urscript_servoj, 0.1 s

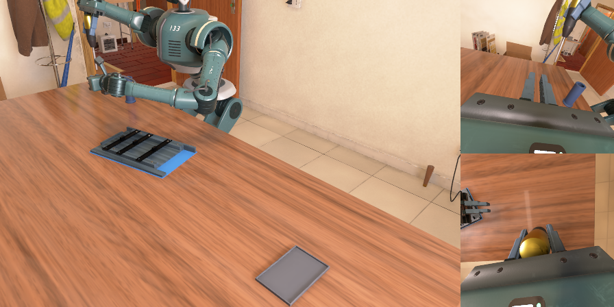R joints 117 51 -73 120 -74 105 -114, 378 -185 305, 34 4 -94, 11 -99 0, 37. L joints 59 40 -60 95 -40 51 -71, 467 3 176, -9 -99 -12, -100 9 0, 12. Torso joints 262. Base. Camera 1070 1352 647, -61 -62 -50, -72 70 2
servoj([2.0401, 0.8903, -1.2785, 2.0885, -1.2979, 1.8240, -1.9945]) # right
rq_move(169) # right
servoj([1.0315, 0.6922, -1.0553, 1.6580, -0.7026, 0.8820, -1.2453]) # left
rq_move(228) # left
set_torso([0.262])
set_base([0.000, 0.000, 0.0000])

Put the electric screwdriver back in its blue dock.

servoj([2.0631, 0.8756, -1.2908, 2.0959, -1.2847, 1.8268, -1.9418]) # right
rq_move(255) # right
servoj([1.0327, 0.6938, -1.0550, 1.6603, -0.7025, 0.8816, -1.2437]) # left
set_base([0.000, 0.000, -0.0001])
